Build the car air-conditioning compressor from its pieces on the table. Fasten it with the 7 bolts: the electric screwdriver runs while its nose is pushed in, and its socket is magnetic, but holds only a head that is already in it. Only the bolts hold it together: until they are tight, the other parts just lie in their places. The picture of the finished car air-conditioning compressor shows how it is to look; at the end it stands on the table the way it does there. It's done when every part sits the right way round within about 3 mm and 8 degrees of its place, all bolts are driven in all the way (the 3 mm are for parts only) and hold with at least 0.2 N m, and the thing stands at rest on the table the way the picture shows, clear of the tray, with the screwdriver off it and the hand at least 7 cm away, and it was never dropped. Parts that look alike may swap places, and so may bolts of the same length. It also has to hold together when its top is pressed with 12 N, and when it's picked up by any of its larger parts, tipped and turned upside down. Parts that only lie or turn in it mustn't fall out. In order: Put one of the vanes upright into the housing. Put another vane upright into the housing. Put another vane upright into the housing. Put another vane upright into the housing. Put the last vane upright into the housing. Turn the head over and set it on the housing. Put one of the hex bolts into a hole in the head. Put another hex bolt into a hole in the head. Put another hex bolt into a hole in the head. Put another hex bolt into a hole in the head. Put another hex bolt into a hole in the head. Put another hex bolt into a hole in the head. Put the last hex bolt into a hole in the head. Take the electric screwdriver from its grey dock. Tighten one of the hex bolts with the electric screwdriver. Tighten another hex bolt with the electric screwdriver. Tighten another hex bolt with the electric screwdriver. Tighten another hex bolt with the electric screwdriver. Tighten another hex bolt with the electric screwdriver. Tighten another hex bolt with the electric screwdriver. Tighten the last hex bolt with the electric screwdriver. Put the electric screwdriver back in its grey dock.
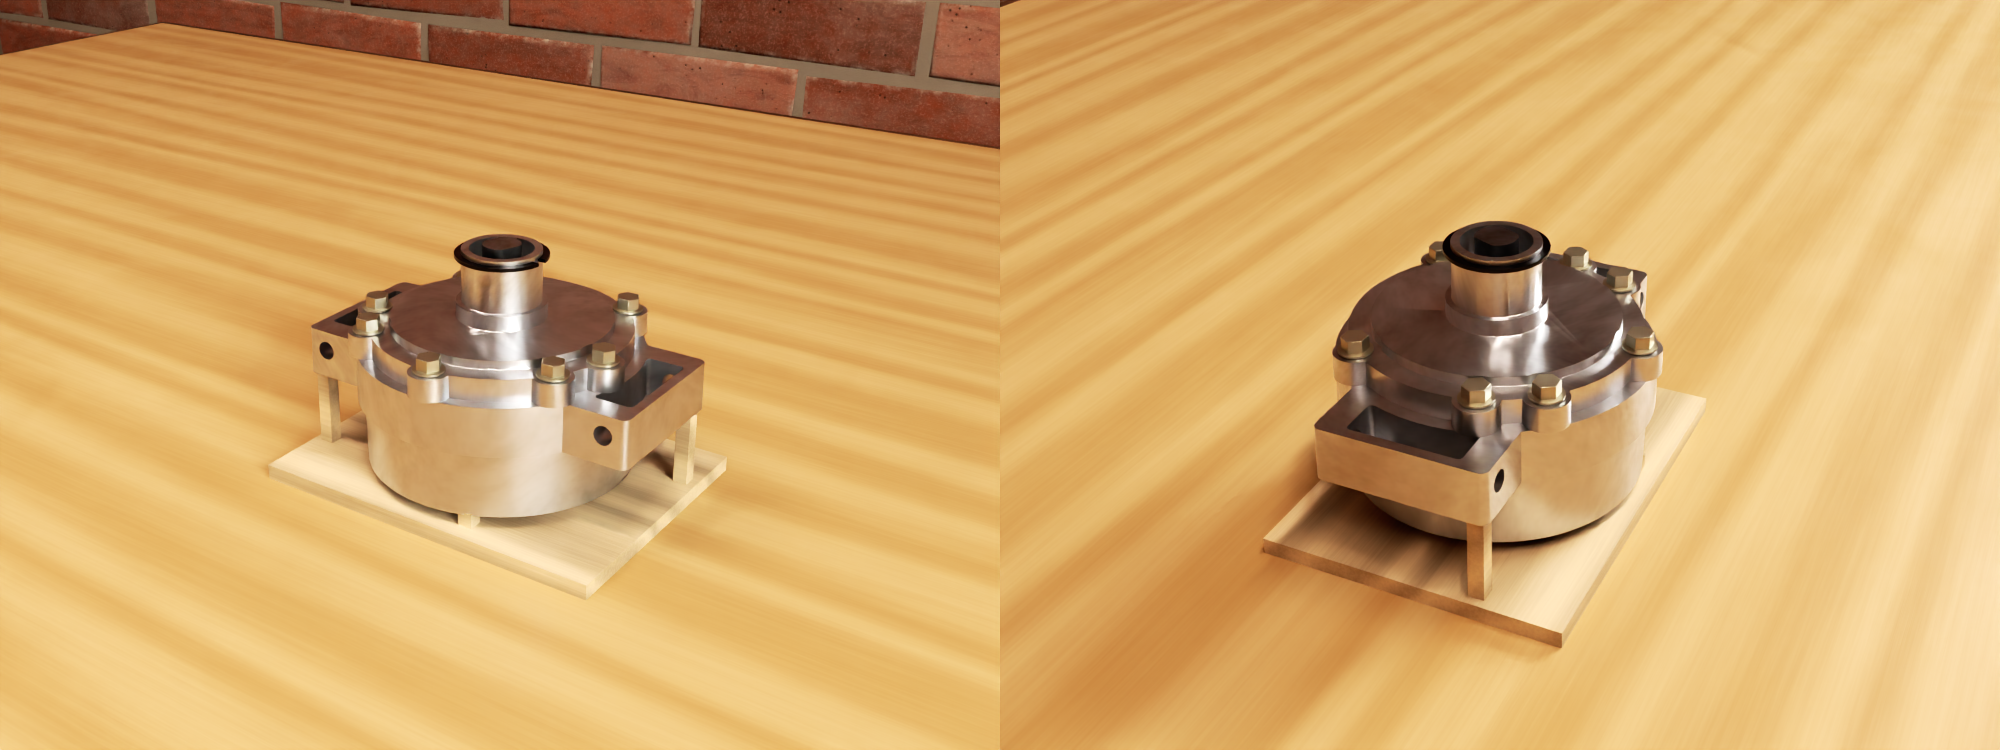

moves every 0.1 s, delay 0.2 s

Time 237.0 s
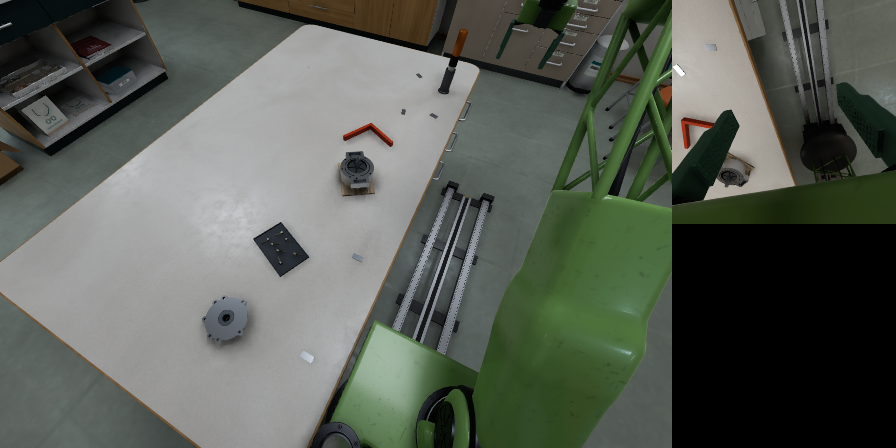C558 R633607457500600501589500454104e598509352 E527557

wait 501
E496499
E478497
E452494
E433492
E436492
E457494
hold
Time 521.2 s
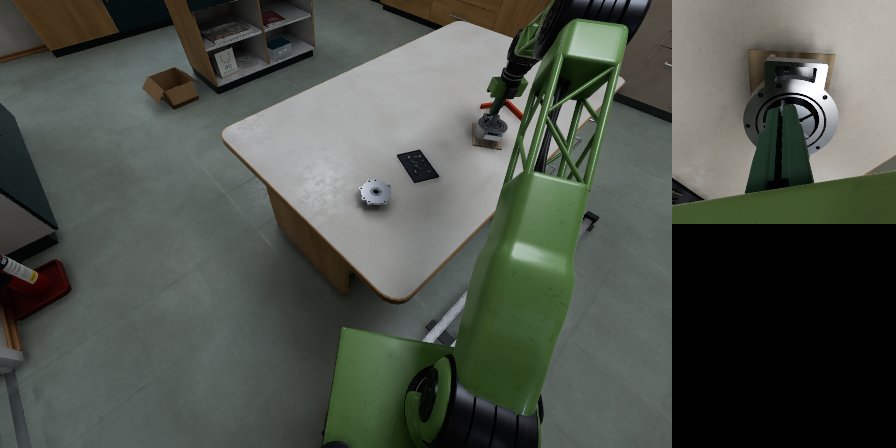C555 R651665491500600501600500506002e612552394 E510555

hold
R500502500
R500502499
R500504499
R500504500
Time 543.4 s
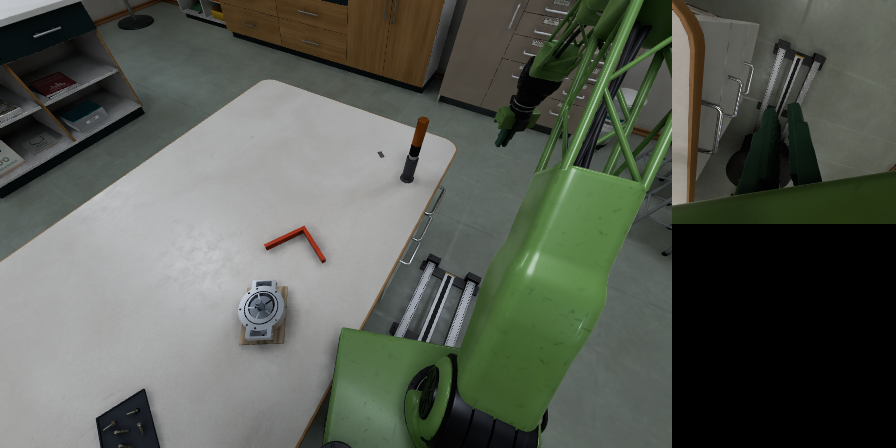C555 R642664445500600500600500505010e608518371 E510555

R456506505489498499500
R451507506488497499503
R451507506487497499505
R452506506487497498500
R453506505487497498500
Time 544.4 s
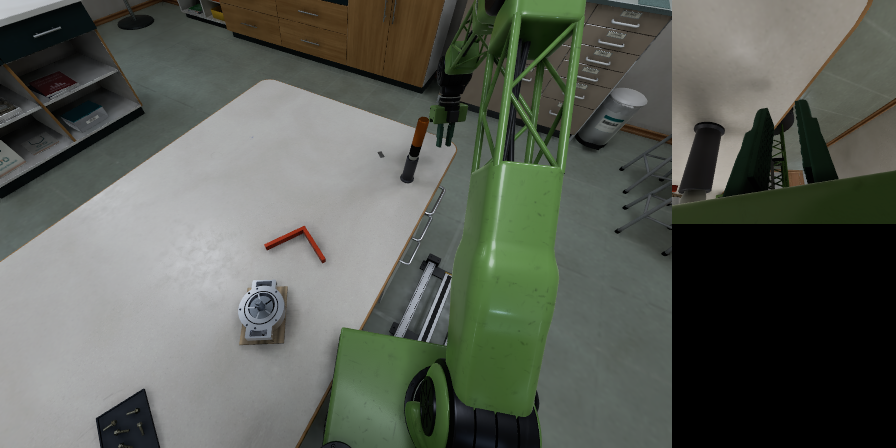C555 R594669450507591459599500516023e579532391 E510555

R452505506487497498500
R451505506487497497500
R452504506487497497505
R451504507487497497500
R453504508487497497503
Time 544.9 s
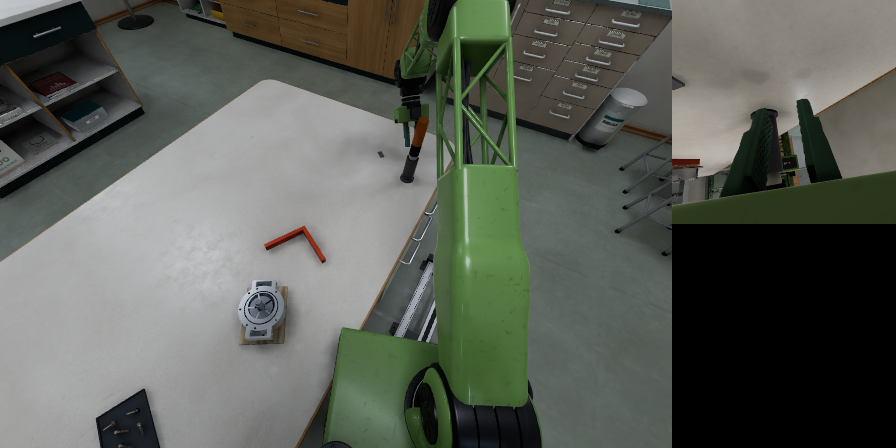C555 R568671452514578440598499522031e560545402 E510555

R455506507488497497500
R462507504490497498500
R475510502494498499500
R487512501497500499500
R496509502
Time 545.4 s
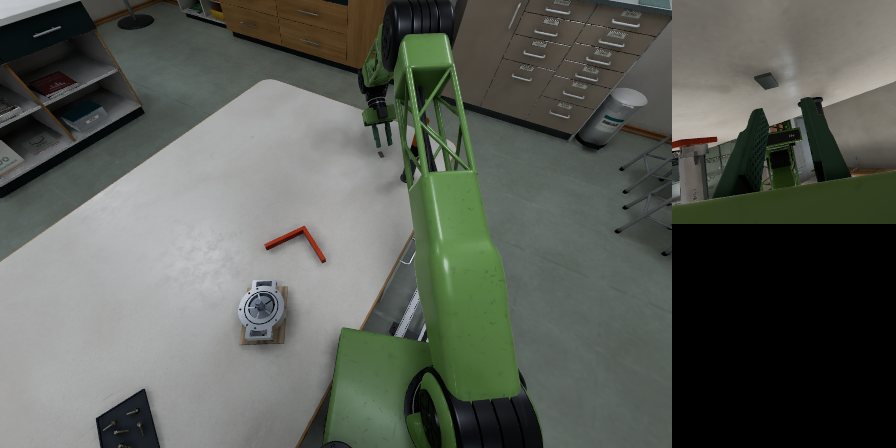C555 R545674455522564426596500528034e541563410 E510555

R499506501499500500500
R500502500
hold
hold
hold
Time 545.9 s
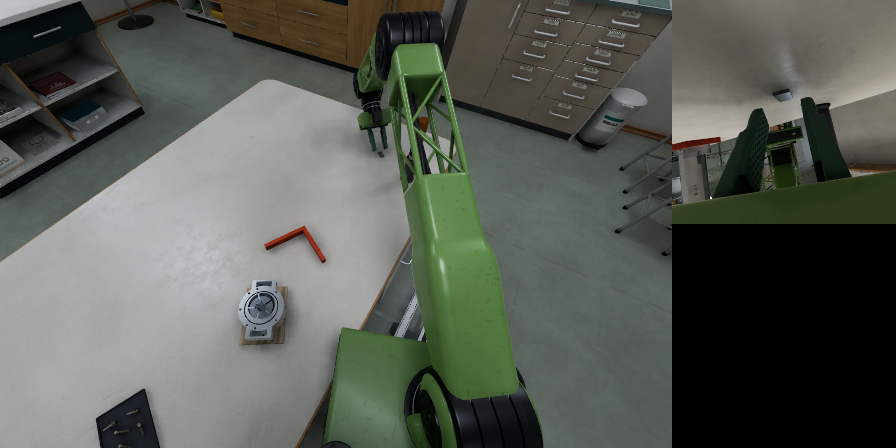C555 R543678456522562425596500528034e539569412 E510555

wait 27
R500501500500500500492
R501503500
R501504499
R501503498
R501502498500499501500
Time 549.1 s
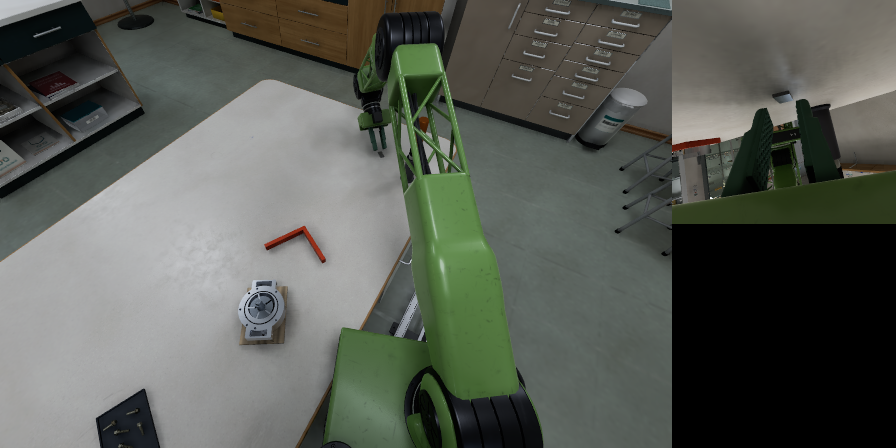C555 R544679456522562425596500528026e539569412 E510555

R502503498
R502503498
R501503499
R500503500
R500503500
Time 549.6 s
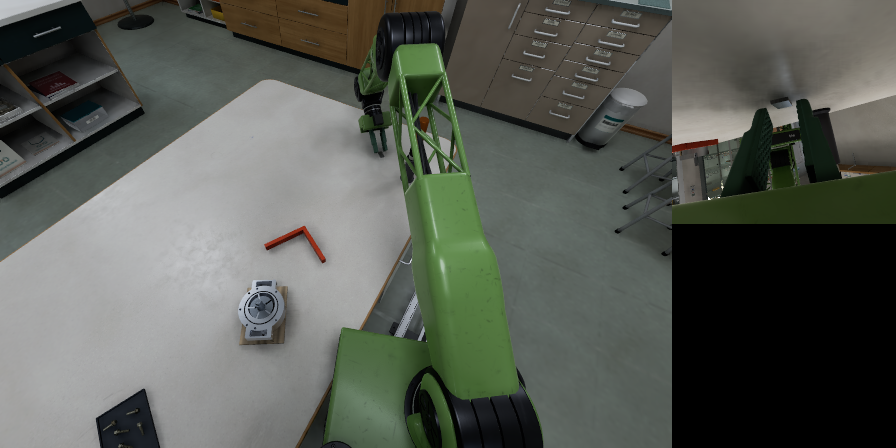C555 R544680455522562425596501529026e539569413 E510555

R500503499
R500503499
R500504500
R500500500
hold
hold
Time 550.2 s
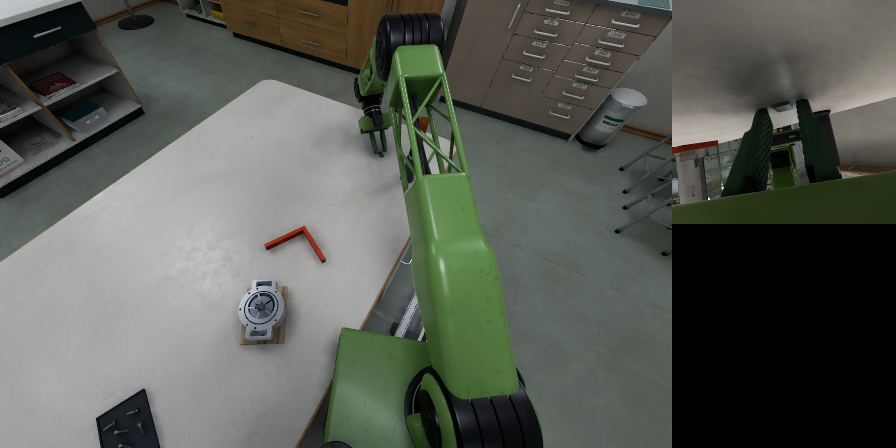C555 R544681455522562425596500529025e539570413 E510555

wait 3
R500501499500500500490
hold
R500501499500500500479
hold
hold
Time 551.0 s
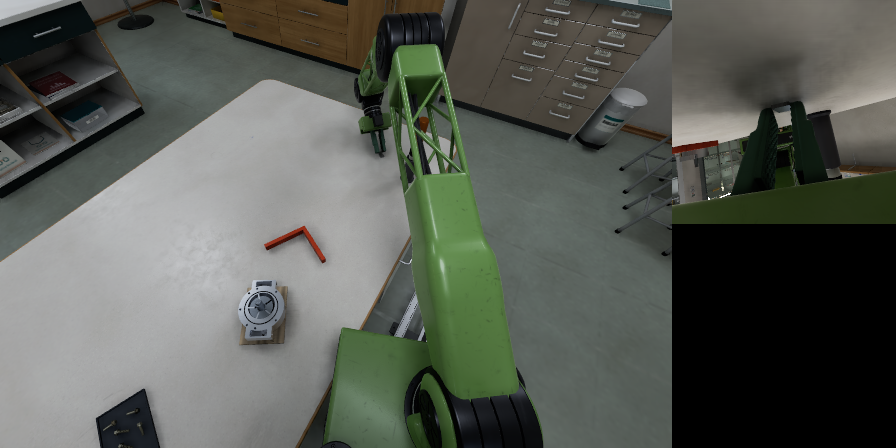C555 R544681455522562425596501529015e539569413 E510555

hold
hold
hold
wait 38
R500497500
R501490499
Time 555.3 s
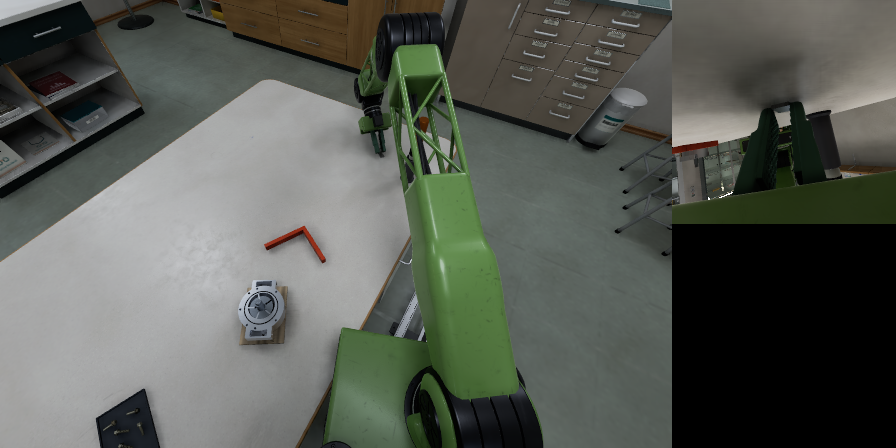C555 R544681454522562425596501529014e539569413 E510555

R501482499
R501476500
R500478501
R500483501
R500489501
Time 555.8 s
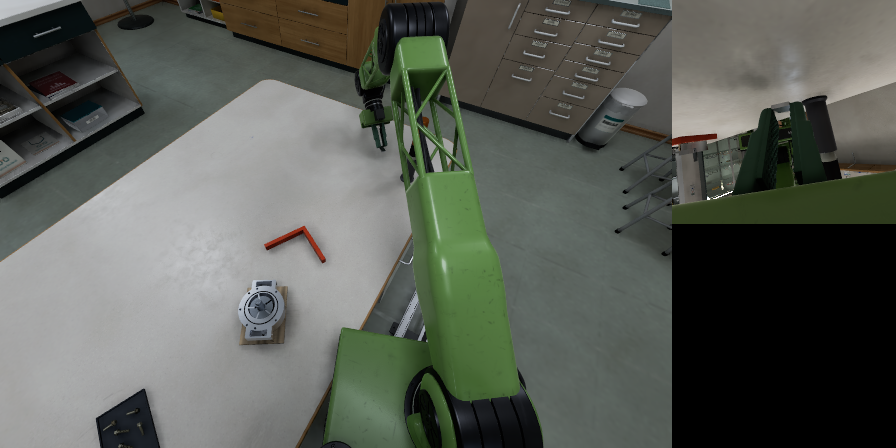C555 R545673454522562425596501529014e540565411 E510555

R500494500
R500497500
hold
hold
hold
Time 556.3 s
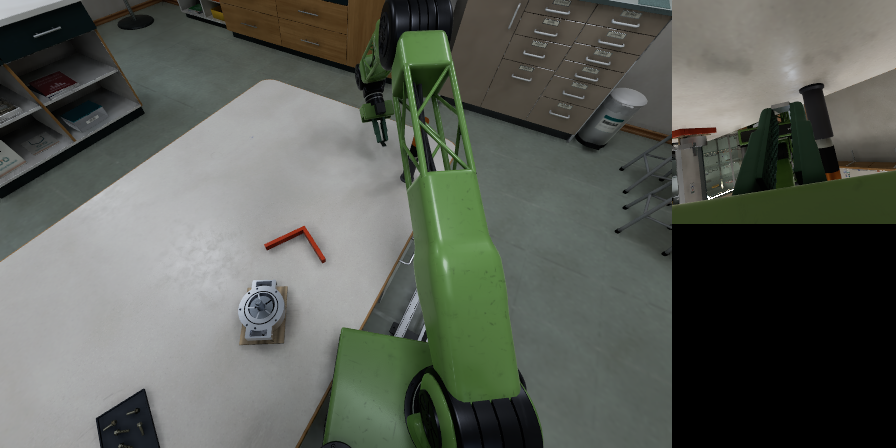C555 R545669455522562425596501529014e540561409 E510555

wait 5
B496501501
B490504502
R500499499 B483507503
B477509504
B472511505
B467513506
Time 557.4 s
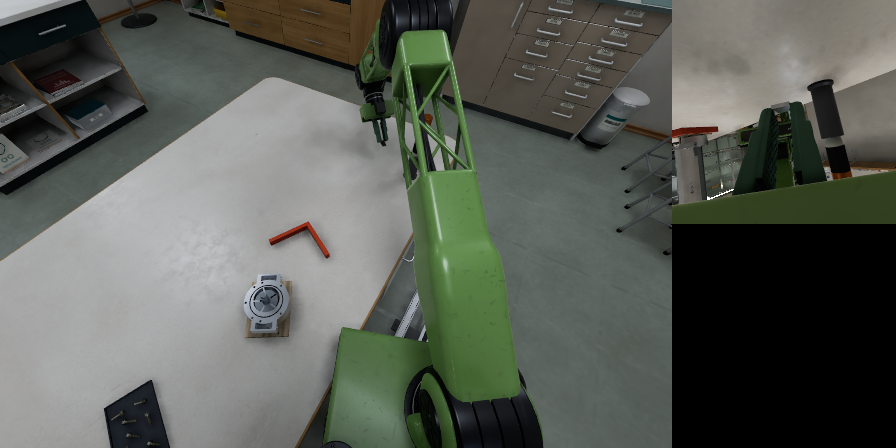C555 R545669454522562425596501529014e541561410 E510555

B461516507
B456518508
B451520509
B448522510
B444524510
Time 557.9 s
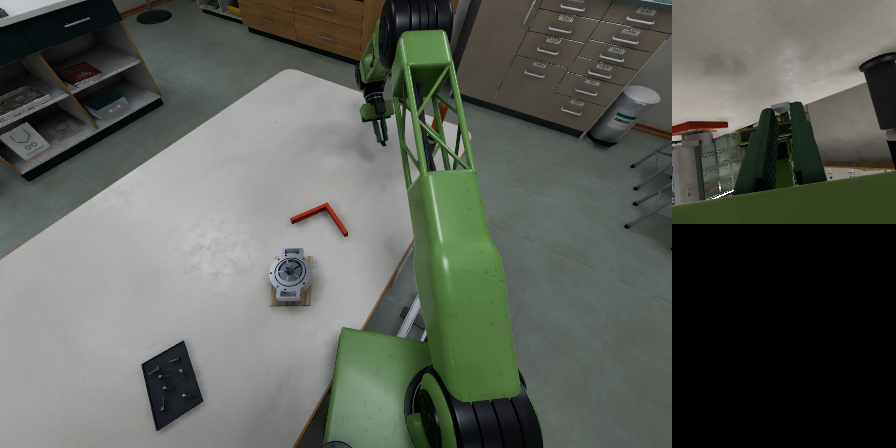C555 R545669455522562425596501529014e542561412 E510555

B441526511
B438528511
B436529512
B435531512
B434532513
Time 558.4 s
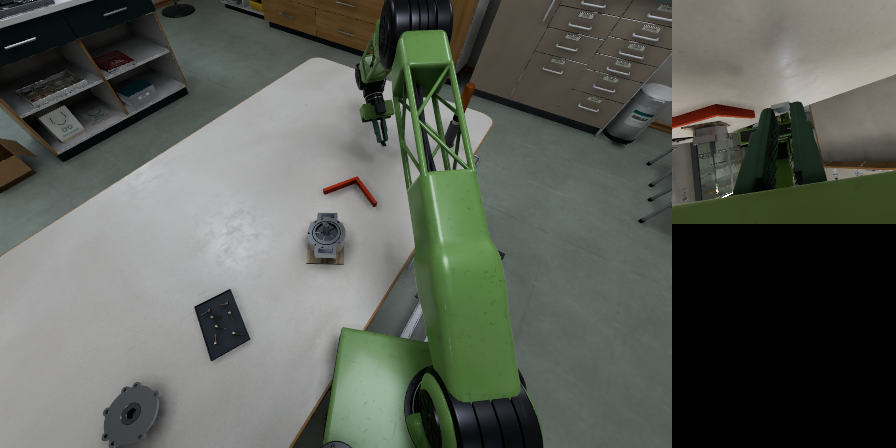C555 R545669454522562425596501529014e543561412 E510555

B434532513
B434533512
B435534512
B437534512
B439533512
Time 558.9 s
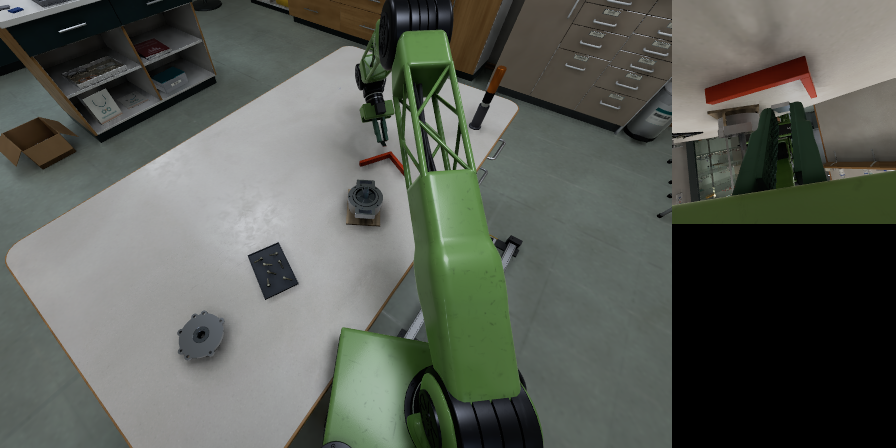C555 R545669454522562425596501529014e543561412 E510555

B441532512
B444532511
B447531510
B451528510
B455526509
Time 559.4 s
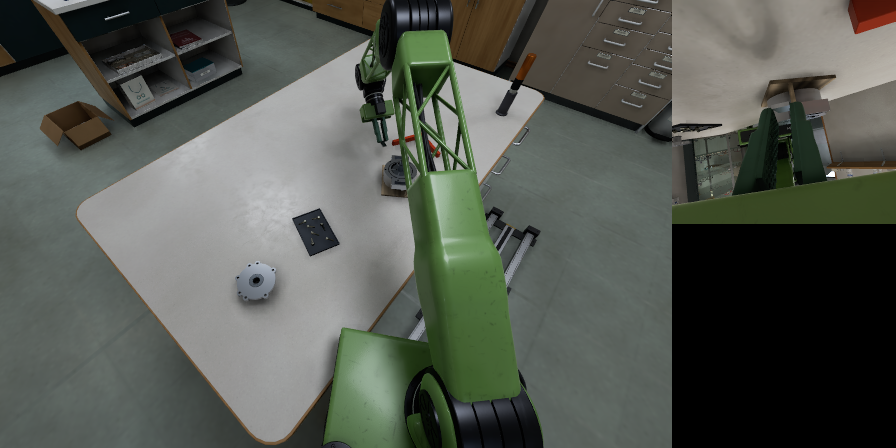C555 R545669455522562425596500529014e543561412 E510555

B460525508
B465522507
B470518506
B475516505
B480513504
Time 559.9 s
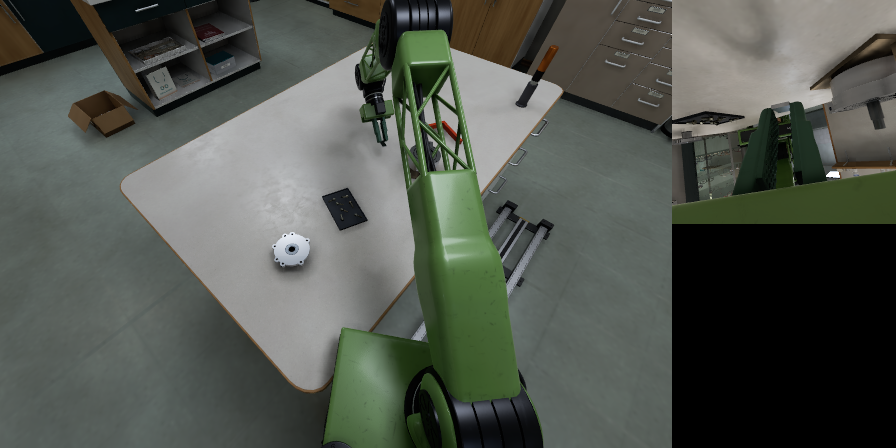C555 R545669455522562425596500529014e541561411 E510555

B486509503
B492505502
hold
hold
hold
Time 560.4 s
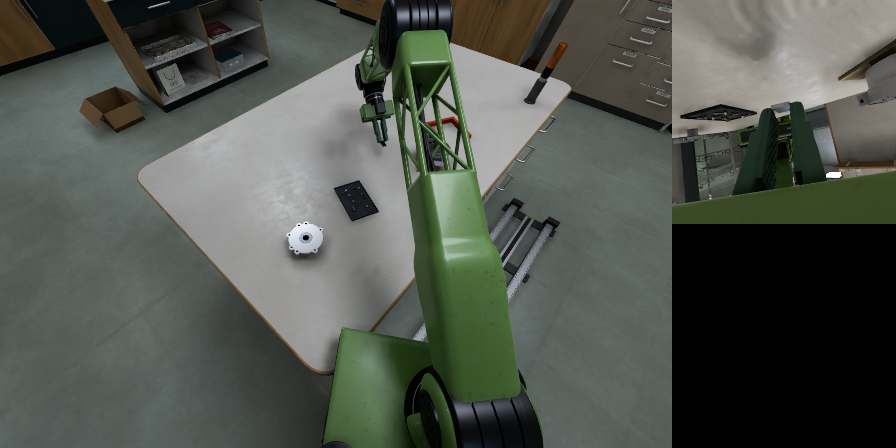C555 R545669454522562425596501529014e540561409 E510555

hold
hold
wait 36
R503501502502499501500
R507502505505496502500
R513503509509494503500
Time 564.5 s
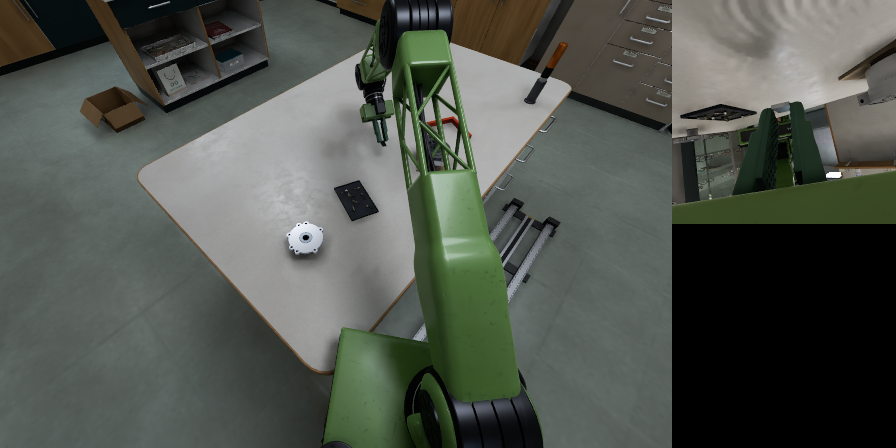C555 R545669455522562425596501529014e540561409 E510555

R517504513512492504500
R521505514514490505500
R520507514514489506500
R521506514515489507500
R522505514515489507500
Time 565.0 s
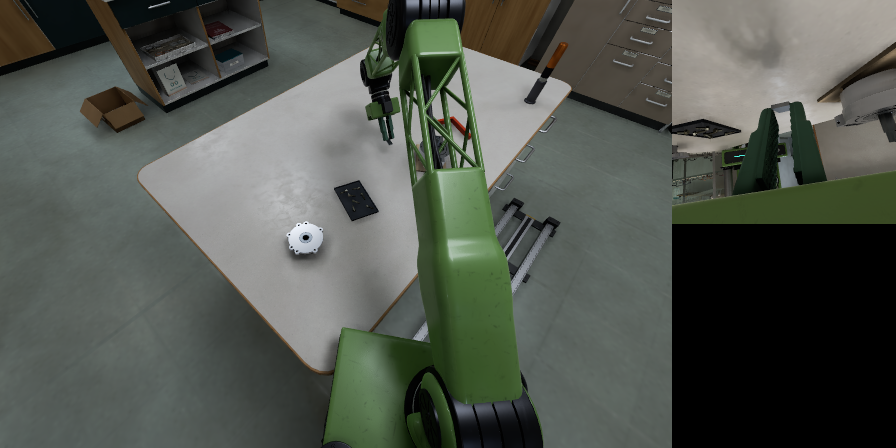C555 R552671460526575439592501540014e543554406 E510555

R523502514514489508500
R523502515513490509500
R524501515513490509500
R524501514513490509500
R524499513513489510500
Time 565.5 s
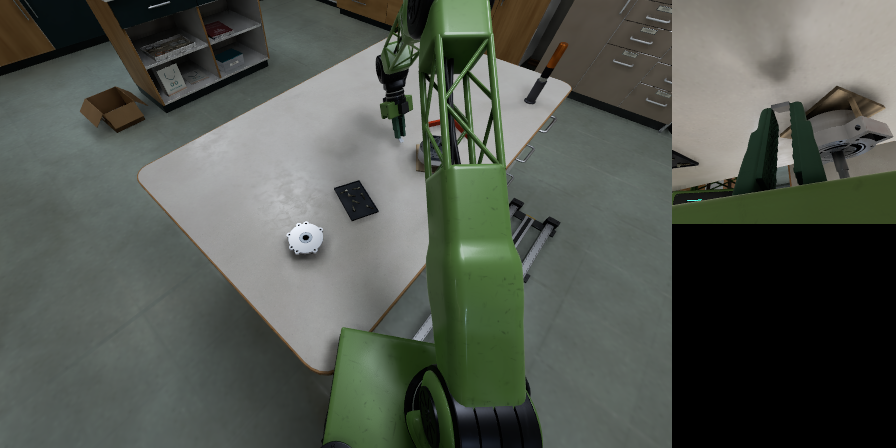C555 R564673467524591465582501558014e551543400 E510555

R524497513512489511500
R524496512512490511500
R524496513511490511500
R524497511511490512500
R524499510510490513500
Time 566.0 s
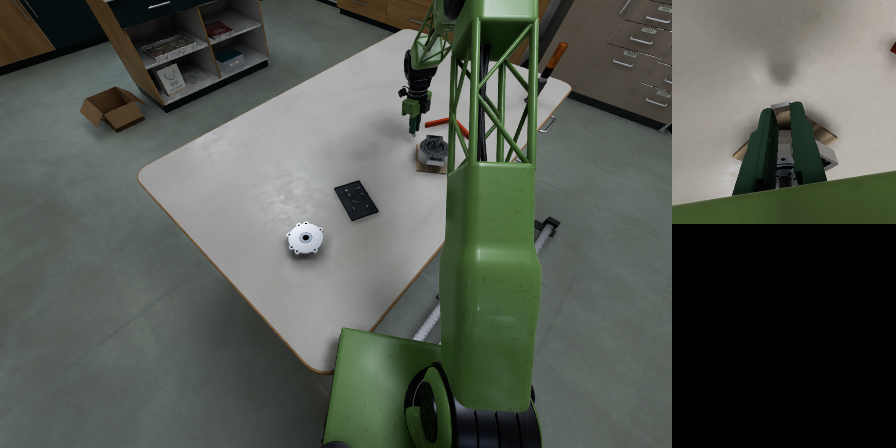C555 R577672475510599490569500572014e564534394 E510555

R523498508510490513500
R521499508509490513500
R519500506508490513500
R518501505508489514500
R518500503508489515500
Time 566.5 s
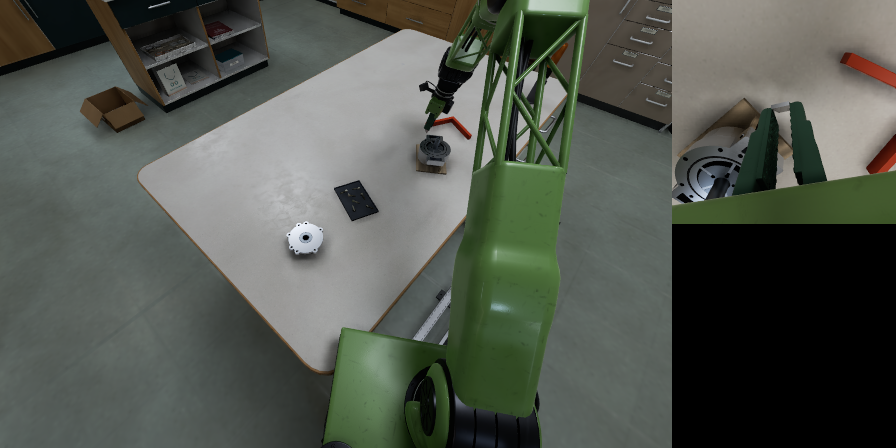C555 R589671480488599509554499584014e581531390 E510555

R517501501507490515500
R516503499506490515500
R515503498506489515500
R515503498505489515500
R514503497504490514500
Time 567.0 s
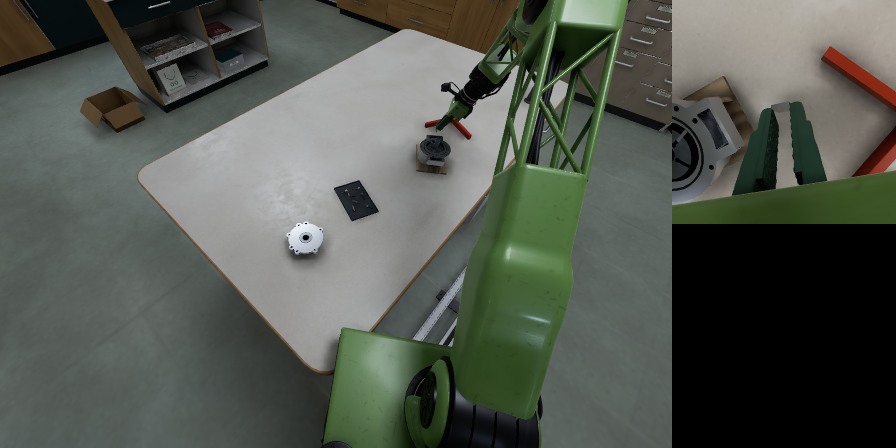C555 R599671481461591516537499593014e598536390 E510555

R510508498503493511500
R506513498502496507500
R502514499501498503500
R502509499
hold
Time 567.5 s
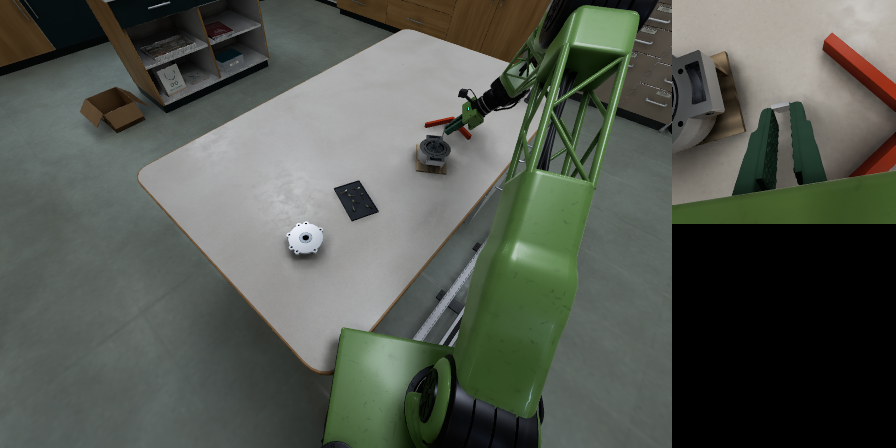C555 R605675480441579515523499597014e611547392 E510555

hold
R500500500
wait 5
R500501500
R500503501
R500503501
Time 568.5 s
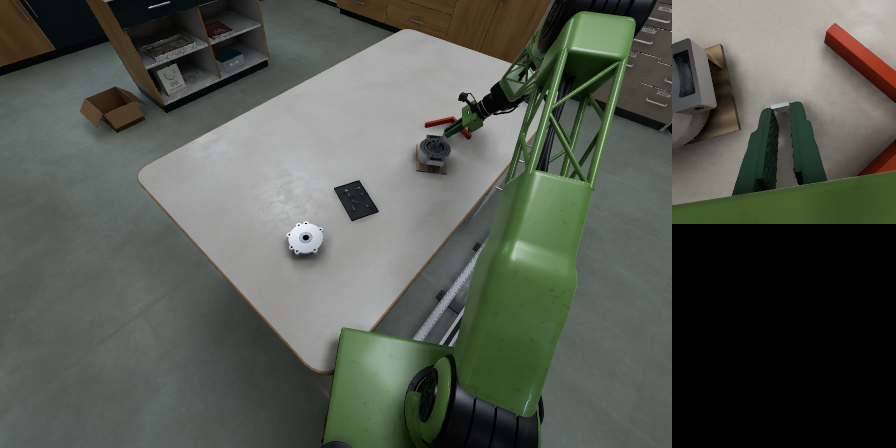C555 R606677480440579515523499597014e611548393 E510555

R499503501
hold
R500502500
R501502499
R501502499
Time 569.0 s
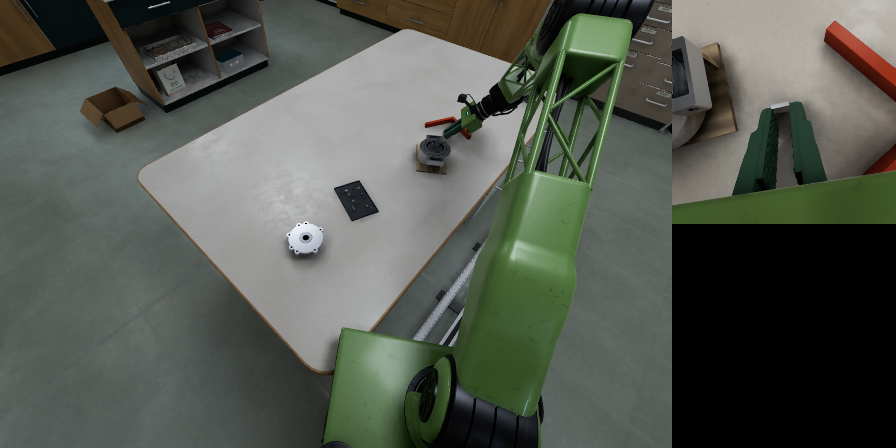C555 R606679480440579515523499597014e611549393 E510555

hold
R500503500
hold
R500500500500500500500
hold
